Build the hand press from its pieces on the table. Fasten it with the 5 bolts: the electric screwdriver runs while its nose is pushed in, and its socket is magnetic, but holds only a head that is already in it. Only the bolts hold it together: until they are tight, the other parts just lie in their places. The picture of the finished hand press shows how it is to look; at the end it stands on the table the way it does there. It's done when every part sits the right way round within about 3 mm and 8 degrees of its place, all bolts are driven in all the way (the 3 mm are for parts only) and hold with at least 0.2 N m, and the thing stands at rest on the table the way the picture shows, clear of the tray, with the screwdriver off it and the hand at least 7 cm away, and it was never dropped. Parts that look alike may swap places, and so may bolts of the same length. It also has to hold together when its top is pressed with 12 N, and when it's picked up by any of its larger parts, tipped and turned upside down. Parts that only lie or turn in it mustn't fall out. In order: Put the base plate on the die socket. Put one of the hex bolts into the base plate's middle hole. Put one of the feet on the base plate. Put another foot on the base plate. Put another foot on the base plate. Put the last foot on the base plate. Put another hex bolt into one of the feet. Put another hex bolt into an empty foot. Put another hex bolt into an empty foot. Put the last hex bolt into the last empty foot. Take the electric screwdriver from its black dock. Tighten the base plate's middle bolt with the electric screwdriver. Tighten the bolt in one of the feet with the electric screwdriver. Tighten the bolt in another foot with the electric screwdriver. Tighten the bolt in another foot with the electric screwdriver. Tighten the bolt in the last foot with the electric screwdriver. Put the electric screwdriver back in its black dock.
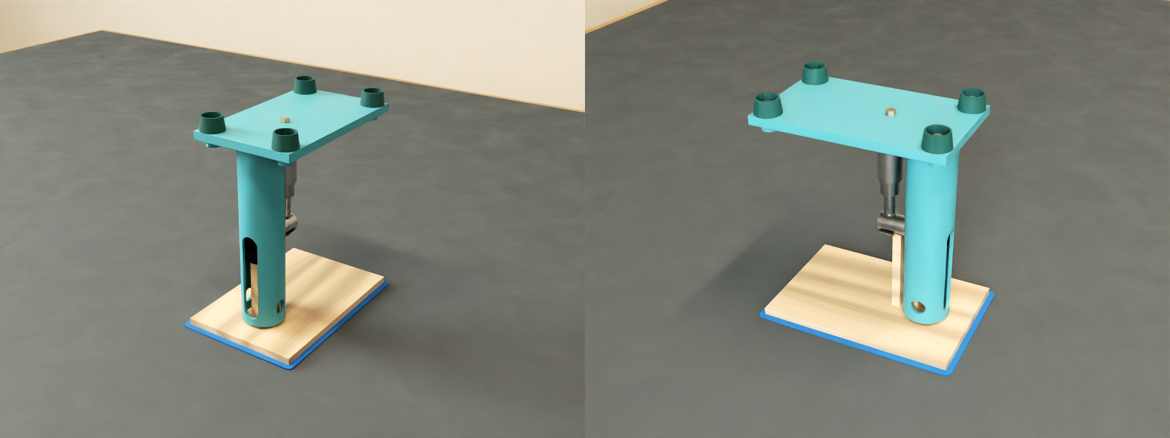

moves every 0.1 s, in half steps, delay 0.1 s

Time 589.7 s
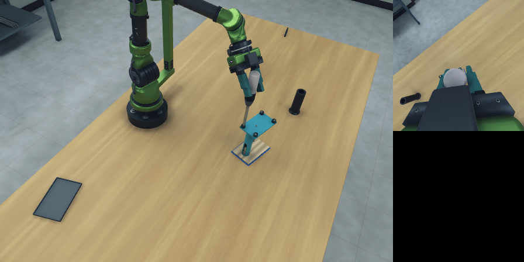C548 R553664444536576446415503448037e459610500

R496504500
R498502500
R502502500
R504502500
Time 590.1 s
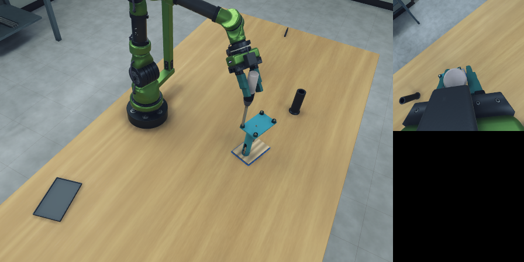C548 R552664444535576446414503448037e459610500

R504504500
R504506498
R504506498
R504506498
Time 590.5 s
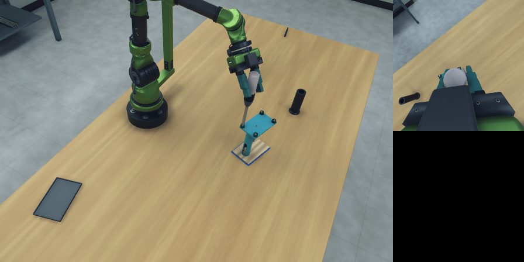C548 R553665443534577446414502448037e460610499

R502508500
R502508502
R500508502
hold
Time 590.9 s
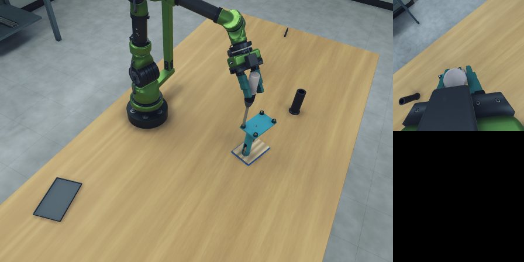C548 R553665444535576446414502448037e460610499

R496506500
R496506498
hold
R500506496
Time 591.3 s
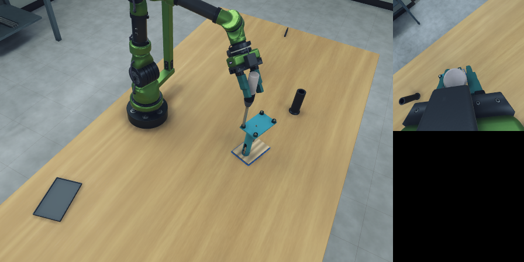C548 R553665444536576446415503448037e459610500

R502506496
R502506498
R502506500
R502504502
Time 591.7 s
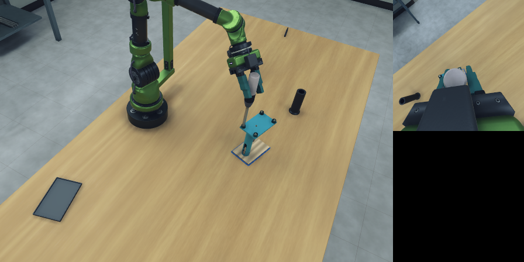C548 R553665443535577446414503448037e460610499

R502504502
R500504504
R498504504
R496504502
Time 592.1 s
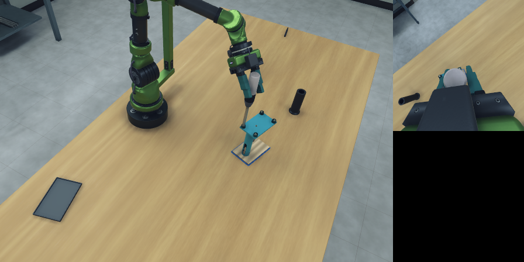C548 R553665444535576445414502448037e460610499

R496506498
R496506497
R500504498
R502504500
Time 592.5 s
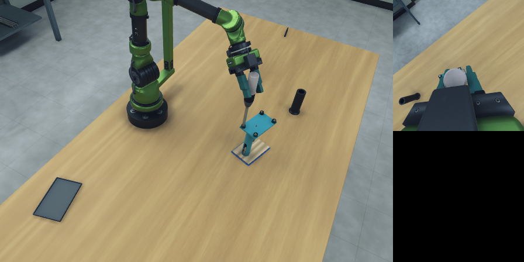C548 R553665444536576446415503448037e459610500

R502506500
hold
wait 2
R500506500
hold
